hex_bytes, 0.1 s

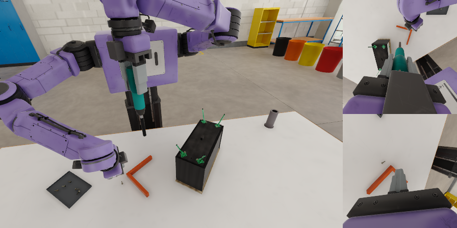R -212 482 376, -6 86 51, -33 -50 80, 0. L -99 166 379, 0 100 0, -77 0 64, 36. Base. Camera 1334, -2 56 83, 100 4 0

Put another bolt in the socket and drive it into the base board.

8207FE83082D849695FFF800800800800800800FED800800800
